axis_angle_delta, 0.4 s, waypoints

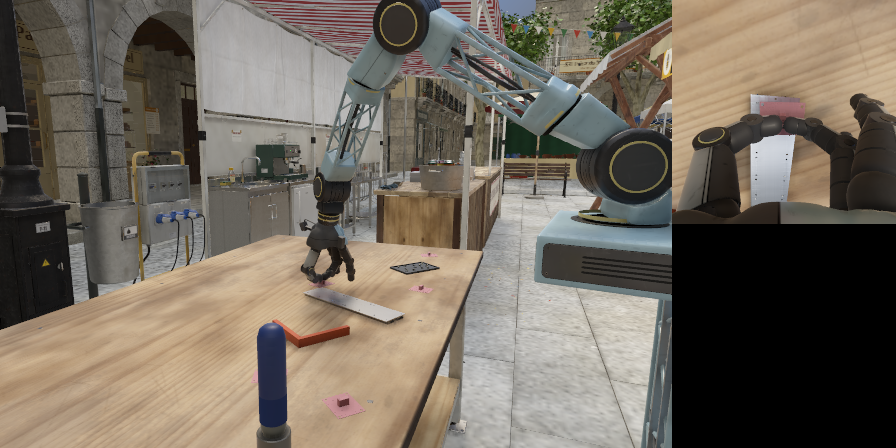R 769 -43 805, 18 -8 -98, -22 -98 4, 0, tips 0 -14 158, 30 95 176, 0 9 161, -30 95 176. Base. Camera 82 1012 1177, 51 -84 -16, -86 -52 0

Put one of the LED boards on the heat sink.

position: 0.3 0.7 -0.6; rotation: -0.12 -0.18 -0.98 1.9; gripper: 0.0; thumb: 0.0 0.6 -0.4; middle: 0.0 -0.9 -0.6
base: 0.0 0.0 0.0
